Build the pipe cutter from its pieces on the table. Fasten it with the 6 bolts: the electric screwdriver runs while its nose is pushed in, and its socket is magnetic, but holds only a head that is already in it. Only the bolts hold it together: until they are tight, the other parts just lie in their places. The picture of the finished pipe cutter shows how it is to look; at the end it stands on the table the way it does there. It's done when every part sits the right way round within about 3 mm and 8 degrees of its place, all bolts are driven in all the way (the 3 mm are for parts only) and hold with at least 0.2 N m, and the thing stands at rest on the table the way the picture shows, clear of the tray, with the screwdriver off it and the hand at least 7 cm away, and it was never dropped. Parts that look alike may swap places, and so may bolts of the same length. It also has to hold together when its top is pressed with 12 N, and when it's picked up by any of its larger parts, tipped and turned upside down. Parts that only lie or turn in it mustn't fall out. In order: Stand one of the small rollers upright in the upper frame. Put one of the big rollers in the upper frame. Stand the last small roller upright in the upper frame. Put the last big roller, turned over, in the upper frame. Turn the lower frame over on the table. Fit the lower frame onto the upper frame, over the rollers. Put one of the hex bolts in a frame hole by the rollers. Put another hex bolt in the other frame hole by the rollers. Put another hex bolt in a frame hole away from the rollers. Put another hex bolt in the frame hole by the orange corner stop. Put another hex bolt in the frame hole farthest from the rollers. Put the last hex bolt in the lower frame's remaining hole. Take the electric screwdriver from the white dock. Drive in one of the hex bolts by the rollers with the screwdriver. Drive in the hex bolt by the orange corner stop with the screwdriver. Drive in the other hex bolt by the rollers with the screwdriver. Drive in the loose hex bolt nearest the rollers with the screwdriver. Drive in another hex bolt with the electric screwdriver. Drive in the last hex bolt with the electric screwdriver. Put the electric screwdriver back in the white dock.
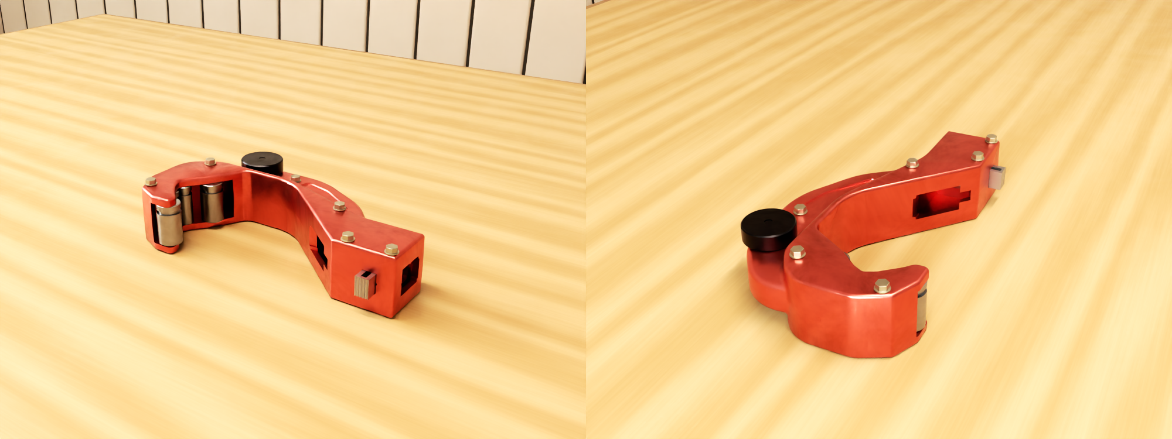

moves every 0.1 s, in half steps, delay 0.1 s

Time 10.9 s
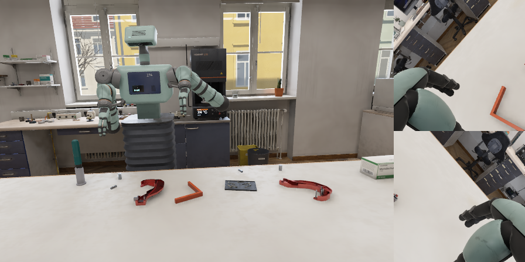C513 R393555512499600500505500400081t513490603i518589604m503589605e373562584 L482536527500600500495500600081t513510603i518411604m503410605e534533581

R498498502 L498496502
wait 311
R498496502
R498480502e505494487
R498462500e509488475
R498460500
R498468502e516488480
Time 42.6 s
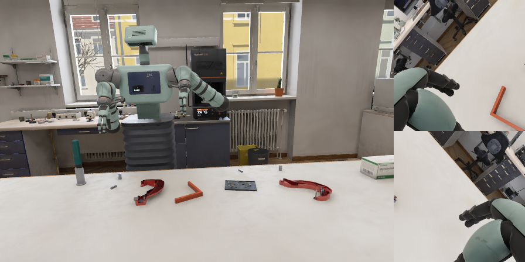C513 R393551512499600500505500400081t513490603i518589604m503589605e374561582 L482536527500600500495500600081t513510603i518411604m503410605e534533581

R500480504
hold
hold
R496496502
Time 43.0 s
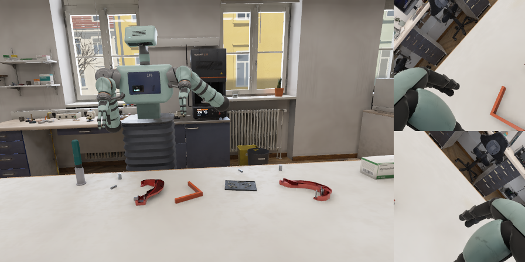C513 R393547512499600500505500400081t513490603i518589604m503589605e377560579 L482536527500600500495500600081t513510603i518411604m503410605e534533581

hold
hold
hold
hold
R498498502 B500497500
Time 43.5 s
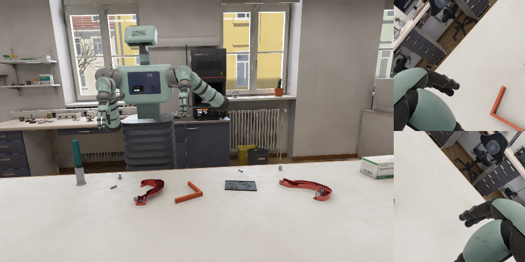C513 R393546512499600500505500400081t513490603i518589604m503589605e377559579 L482536527500600500495500600081t513510603i518411604m503410605e534533581

B498490500
B496479500
B494468500
B492459500
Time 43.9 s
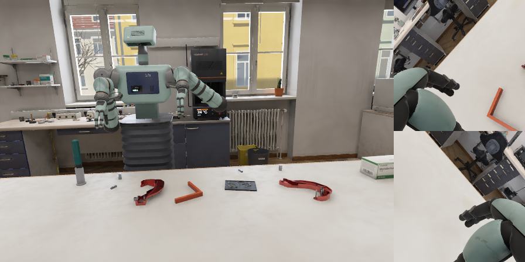C513 R388546513499600500505500400081t513490603i518589604m503589605e372560580 L477536528500600500495500600081t513510603i518411604m503410605e529533581

B490450500
B489444500
B488439500
B487436500
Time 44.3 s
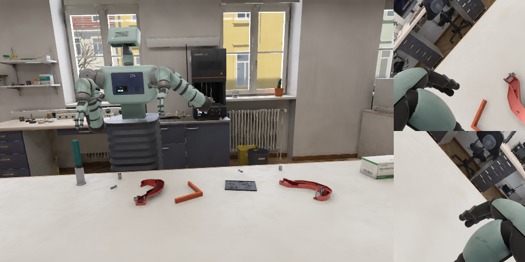C513 R363547517499600500505500400081t513490603i518589604m503589605e351560583 L452536532500600500495500600081t513510603i518411604m503410605e508533584

B487436500
B488437500
B489440501
B489445501
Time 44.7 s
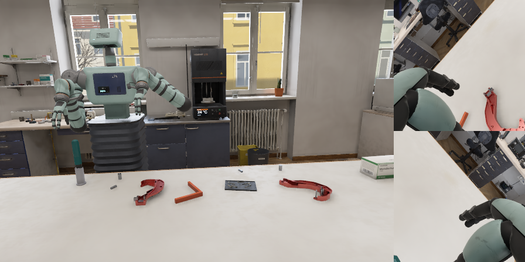C513 R335547521499600500505500400081t513490603i518589604m503589605e323559587 L424536536500600500495500600081t513510603i518411604m503410605e480533589

B490452500
B492461500
B495471500
B497482500
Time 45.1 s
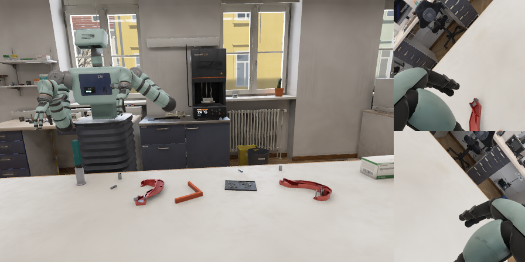C513 R314547524500600500505500400081t513490603i518589604m503589605e302559590 L403535539501600500495500600081t513510603i518411604m503410605e458534592

B498493500
hold
hold
hold
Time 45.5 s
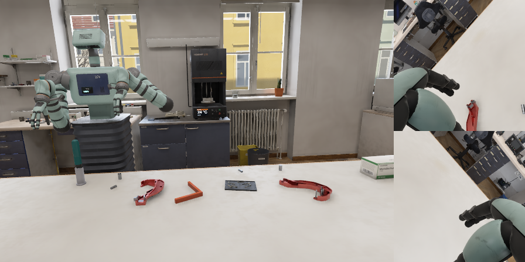C513 R313547524499600500505500400081t513490603i518589604m503589605e297559591 L402536539500600500495500600081t513510603i518411604m503410605e453534593

hold
hold
hold
hold
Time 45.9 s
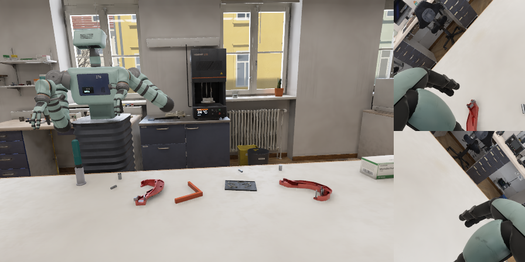C513 R312547524499600500505500400081t513490603i518589604m503589605e297559591 L401536539500600500495500600081t513510603i518411604m503410605e454533593

hold
hold
hold
hold
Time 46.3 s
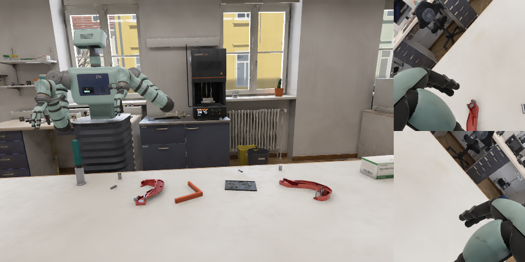C513 R313547524499600500505500400081t513490603i518589604m503589605e297559591 L402536539500600500495500600081t513510603i518411604m503410605e454533593

hold
hold
hold
hold
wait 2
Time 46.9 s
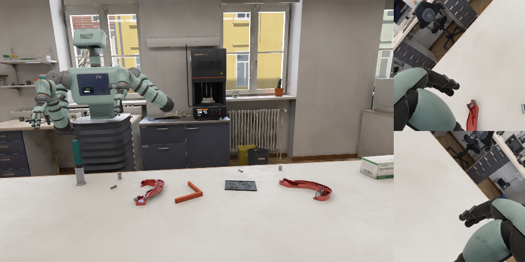C513 R313547524499600500505500400081t513490603i518589604m503589605e297559591 L402536539500600500495500600081t513510603i518411604m503410605e454533593

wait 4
Lm500501500
Li498500500m500513500
Li497500500m500540488
Li496500500m501547471
Li497500500m502537460
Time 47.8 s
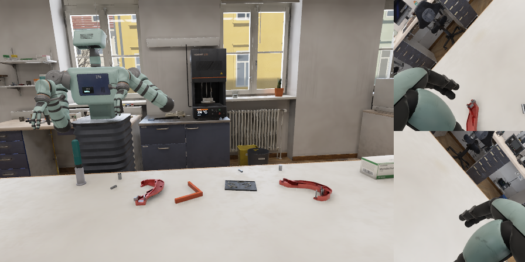C513 R313547524499600500505500400081t513490603i518589604m503589605e297559591 L402536539500600500495500600080t513510603i516411604m503426604e454533593

Li498500500m502517468
hold
hold
hold
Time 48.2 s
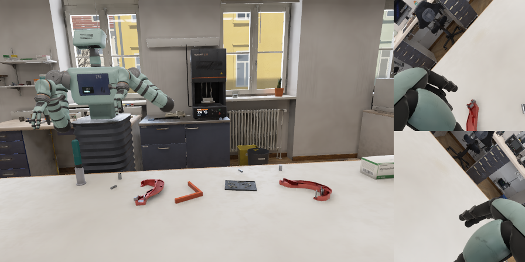C513 R313547524499600500505500400081t513490603i518589604m503589605e297559591 L402536539500600500495500600061t513511603i513411604m505463564e454533593

Lm500500499
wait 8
L498500502500498500500t500497501i500503501
L498522498498492504500t500492501i500508501
L497546494497484508500t500490498i500511496
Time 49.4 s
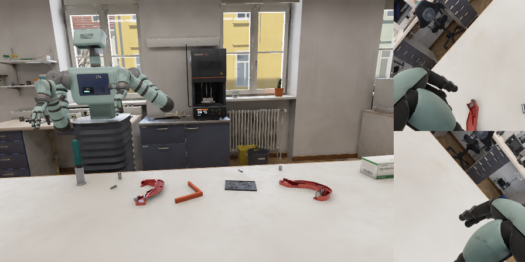C513 R313547524499600500505500400081t513490603i518589604m503589605e297559591 L402537539500600500494500600059t513509604i513413604m505463562e454534593

L497568492497476512500t500488493i500512491
L499584492498470514500t500489488i500512487
L499592492496468515500t500490488i500510490
L497594490495468513500t500489492i500510495
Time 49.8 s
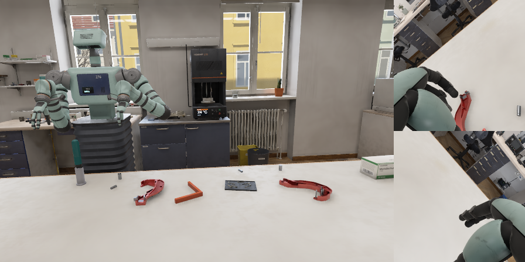C513 R313547524499600500505500400081t513490603i518589604m503589605e297559591 L401553537490599498475500597035t513494596i513430595m505463562e447547602

L497594490493468513500t501489496i501509498
L499594492491468513500t501490499i501506500
L499594492489468513500t501491500i501505500
L495594492489470513500t500496500i500501500
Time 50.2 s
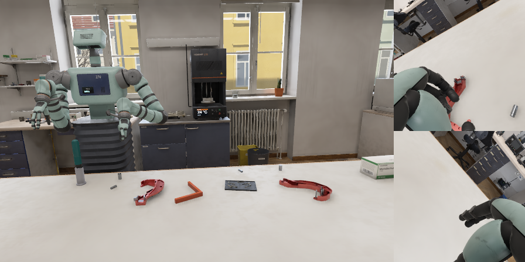C513 R313547524499600500505500400081t513490603i518589604m503589605e297559591 L401574534481598490452500588019t514482591i514439592m505463562e441555614

L495592489489470513500t500500499i501505498m500500499
L496590484489468513500t500493497i502512495m500500497e470518519
L494590487489468511500t501485493i503519490
L493590489487468509500t502483493i503517492m500500497
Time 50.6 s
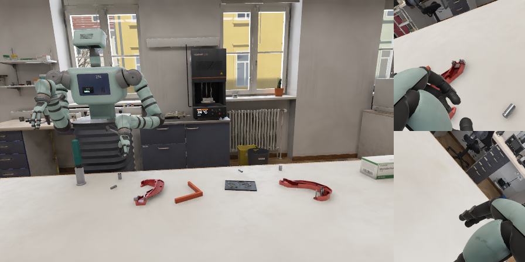C513 R313546524499600500505500400081t513490603i518589604m503589605e297559591 L400595530475595478433500574009t514477589i515448589m505463561e434560621

L493588489487468509500t500504502i498492505m500500502e458518503
L491580489489472509500i498488506m500500502
L493560493491478507500i498488506m500500503
L496540498492486505500
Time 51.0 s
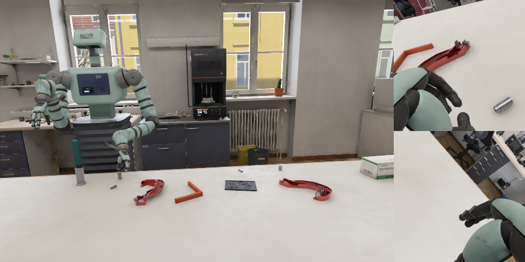C513 R313547524499600500505500400081t513490603i518589604m503589605e297559591 L398614527475591466419500558007t514475589i515447590m505463561e425564622

L498518500
L500504502
L500498502500498500500
hold
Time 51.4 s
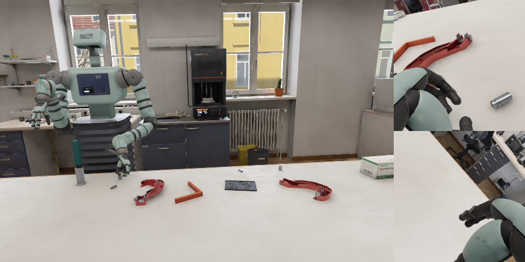C513 R313547524499600500505500400081t513490603i518589604m503589605e297559591 L398618527476589462416500555011t514478590i515444591m505463562e422565622

hold
hold
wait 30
L495500491
L487504475
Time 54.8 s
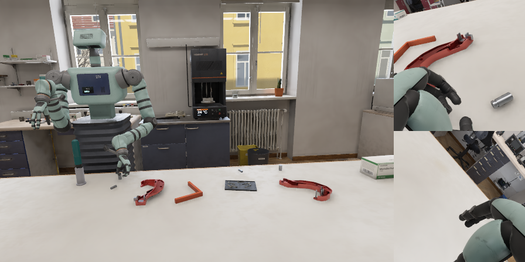C513 R313547524499600500505500400081t513490603i518589604m503589605e297559591 L398618527476589462416500554011t514478590i515444591m505463562e422565622

L479508458500502500500
L474514447e479494438
L477520454500502500500
L487524473
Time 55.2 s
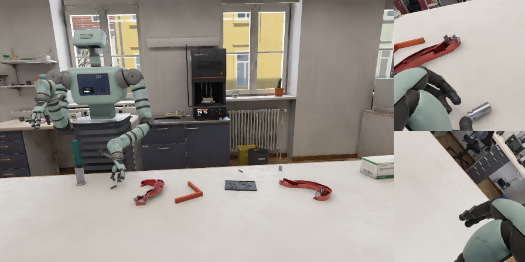C513 R313547524499600500505500400081t513490603i518589604m503589605e297559591 L394621517475589463416500555011t514478590i515444591m505463562e418565613

L495520489
L498514498
L500506502
hold
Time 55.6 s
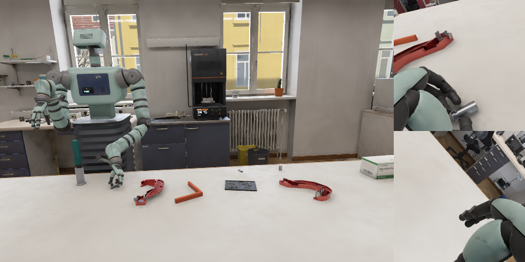C513 R313547524499600500505500400081t513490603i518589604m503589605e297559591 L393626514475589463417500555011t514478590i515444591m505463562e415564607

hold
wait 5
L500500502
L500502502
L498502504
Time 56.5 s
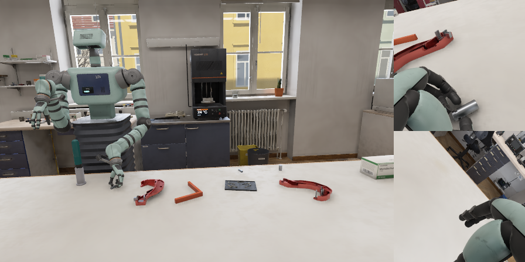C513 R313547524499600500505500400081t513490603i518589604m503589605e297559591 L393626514475589463417500555011t514478590i515444591m505463562e415564607

L498502504
hold
hold
Lt500499500
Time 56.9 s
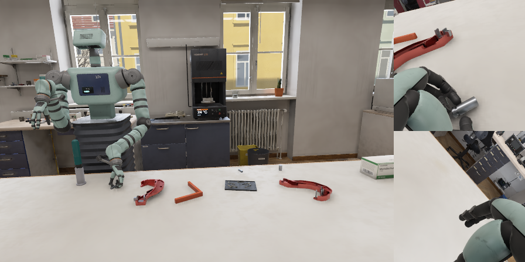C513 R313547524499600500505500400081t513490603i518589604m503589605e297559591 L393627515475589463417500555011t514477590i515444591m505463562e415564607

Lt500497499i500503499m500500499
Lt500495498i500505498m500500497
Lt501495498i501505498
Lt501496499i501504499m500500497
Lt500497500m500500497
Li500502500
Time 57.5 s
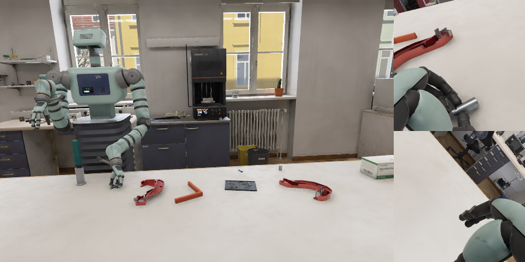C513 R313547524499600500505500400081t513490603i518589604m503589605e297559591 L393627515475589463417500555004t515473588i515449590m505463559e415564607

Lt500497500i500502500m500500497
Li500503499
Lt500497499i500504499m500500497
Lt500496499
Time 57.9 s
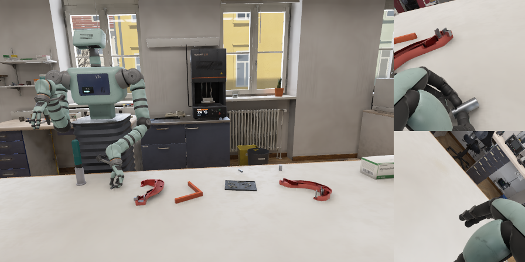C513 R313547524499600500505500400081t513490603i518589604m503589605e297559591 L393627515475589463417500555002t515471589i515450590m506463556e415564607

hold
Lm500499499
Lt501496499i501504499m500499499
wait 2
Lt500495498
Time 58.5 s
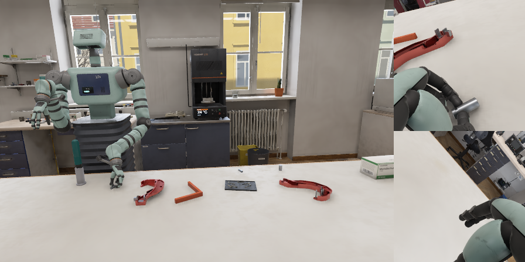C513 R313547524499600500505500400081t513490603i518589604m503589605e297559591 L393627515475589463417500555002t515471590i516451591m506462553e415564607

L498496502t500496499
L498490502
L500484502t500497499i500503499
L500482500
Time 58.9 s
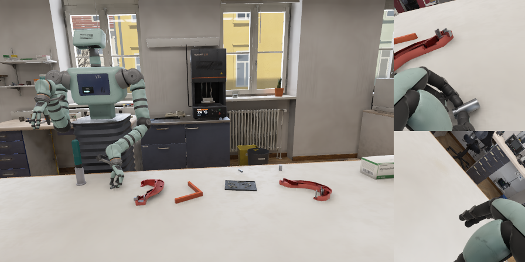C513 R313547524499600500505500400081t513490603i518589604m503589605e297559591 L393627515475589463417500555002t515470590i516451591m506462553e415564608

L500484500m500500501
hold
Lt501498499
Lm500500501
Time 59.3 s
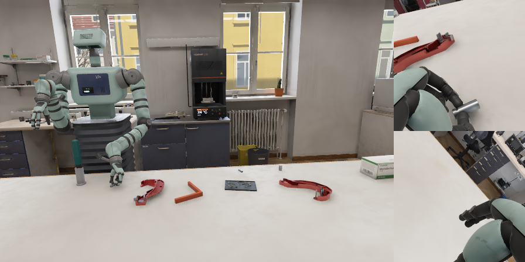C513 R313547524499600500505500400081t513490603i518589604m503589605e297559591 L393624514475589463417500555002t514470590i515451591m505462554e415564608

hold
hold
Li500502499
Lm500500501
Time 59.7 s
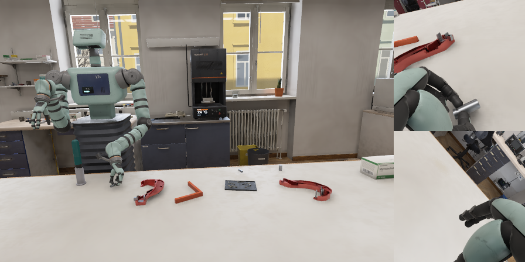C513 R313547524499600500505500400081t513490603i518589604m503589605e297559591 L393624514475589463417500555002t515471590i515451591m505462555e415564608

hold
Lt500497499i501503499
hold
hold
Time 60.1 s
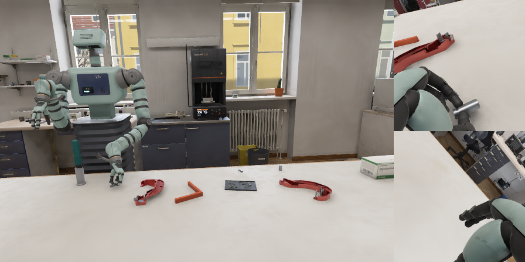C513 R313547524499600500505500400081t513490603i518589604m503589605e297559591 L393624515475589463417500555002t515471590i515451591m505462555e415564608

hold
hold
hold
L500496502499504494500
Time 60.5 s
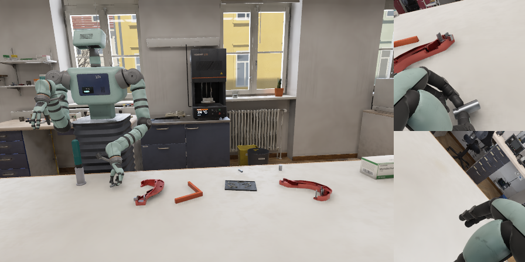C513 R313547524499600500505500400081t513490603i518589604m503589605e297559591 L393624515475589463417500555002t515471590i516451591m505462555e415564608

L500494502501510488500
L500492500504516479500
L500490500505520475500
L498490500505522473500e512492485
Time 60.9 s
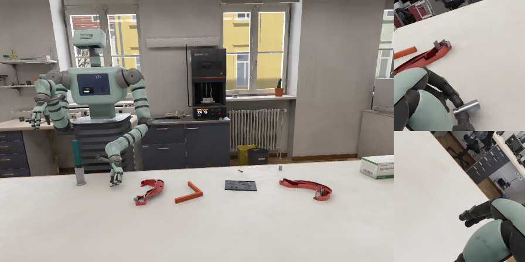C513 R313547524499600500505500400081t513490603i518589604m503589605e297559591 L393624514483593466423508563002t515471590i516451591m505462555e416564608

L498492498505522473500
L498492498505522473500
L498490500505520471500
L498492502505520471500
